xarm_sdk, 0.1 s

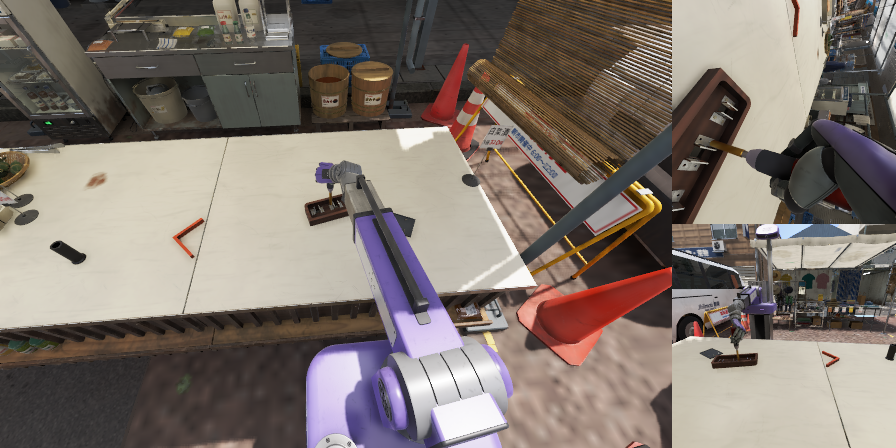R 782 122 919, 64 -28 -71, 28 95 -12, 12, tips 15 33 121, 21 61 123, 4 58 122, -12 57 120, -27 59 108. Base. Head -5 54. Camera 30 165 1653, 58 -5 -81, -9 -100 0
arm.set_servo_cartesian([782.1, 122.1, 919.2, -170.1, 43.9, 170.3])
arm.set_gripper_position(112)
arm.move_thumb(15.4, 32.6, 120.9)
arm.move_index(21.3, 61.4, 122.6)
arm.move_middle(4.1, 58.4, 121.6)
arm.move_ring(-12.2, 56.9, 119.6)
arm.move_little(-27.5, 58.9, 107.7)
base.move(0.0, 0.0, 0.0)
head.move(-5.0, 54.0)

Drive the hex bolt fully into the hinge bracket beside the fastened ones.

arm.set_servo_cartesian([783.0, 122.9, 919.5, -170.1, 43.8, 170.4])
arm.set_gripper_position(5)
arm.move_thumb(16.9, 44.7, 116.9)
arm.move_index(20.7, 53.4, 120.9)
arm.move_ring(-12.2, 57.1, 119.6)
arm.move_little(-27.5, 58.8, 107.9)
base.move(0.0, -0.1, 0.0)
